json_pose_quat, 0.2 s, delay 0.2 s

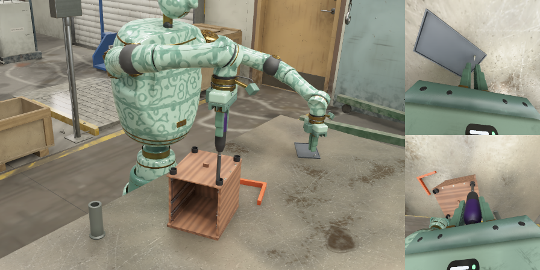R 608 -339 355, 0 0 -100, 34 -94 0, 31. L 573 371 43, 0 -1 -100, 84 -54 1, 8. Base. Camera 1248 -1213 809, -58 71 -40, 77 64 3
{"right": {"position": [0.608, -0.339, 0.355], "rotation": [0.001, 0.985, 0.172, -0.002], "gripper": 0.031}, "left": {"position": [0.573, 0.371, 0.043], "rotation": [0.005, 0.876, 0.481, -0.001], "gripper": 0.008}, "base": [0.000, 0.000, 0.000]}

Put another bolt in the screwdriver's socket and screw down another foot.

{"right": {"position": [0.607, -0.340, 0.353], "rotation": [0.000, 0.985, 0.172, 0.000], "gripper": 0.021}, "left": {"gripper": 0.009}}
